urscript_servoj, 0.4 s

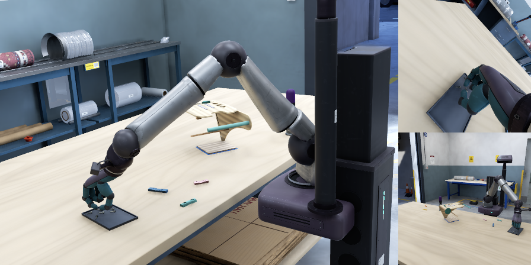R joints -47 40 6 84 -50 39 78, 493 436 24, 0 0 -100, 99 14 0, 2, tips 18 34 107, 18 59 108, 7 44 74, -10 40 66, -21 39 60. Torso joints 497. Base. Camera -560 1277 622, 60 -75 -28, -79 -61 -6
servoj([-0.8250, 0.6903, 0.1105, 1.4607, -0.8661, 0.6736, 1.3630])
rq_move(249)
set_thumb([0.018, 0.034, 0.107])
set_index([0.018, 0.059, 0.108])
set_middle([0.007, 0.044, 0.074])
set_ring([-0.010, 0.040, 0.066])
set_little([-0.021, 0.039, 0.060])
set_torso([0.497])
set_base([0.000, 0.000, 0.0000])

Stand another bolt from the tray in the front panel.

servoj([-0.8162, 0.7172, 0.1274, 1.4496, -0.8935, 0.6649, 1.3769])
rq_move(250)
set_middle([0.007, 0.043, 0.075])
set_little([-0.021, 0.039, 0.059])
